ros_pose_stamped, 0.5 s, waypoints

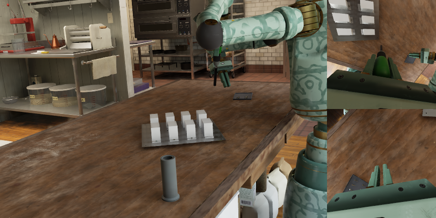R 518 -199 102, -42 30 -86, 57 82 1, 10. L 411 155 314, 23 -25 -94, 34 -88 32, 33. Base. Camera -203 1546 476, 52 -82 -25, -85 -52 -7
right_pose: {position: {x: 0.5180, y: -0.1993, z: 0.1018}, orientation: {x: -0.284, y: -0.921, z: -0.085, w: 0.254}}
right_gripper: {position: 0.0100}
left_pose: {position: {x: 0.4111, y: 0.1552, z: 0.3142}, orientation: {x: 0.966, y: 0.189, z: 0.090, w: 0.149}}
left_gripper: {position: 0.0331}
base: {forward: 0.0000, left: 0.0000, turn_left: 0.000}

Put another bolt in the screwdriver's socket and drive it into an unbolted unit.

right_pose: {position: {x: 0.5067, y: -0.2488, z: 0.0913}, orientation: {x: -0.128, y: -0.976, z: -0.025, w: 0.177}}
left_pose: {position: {x: 0.3787, y: 0.2785, z: 0.3008}, orientation: {x: 0.963, y: 0.263, z: 0.036, w: 0.051}}
left_gripper: {position: 0.0009}
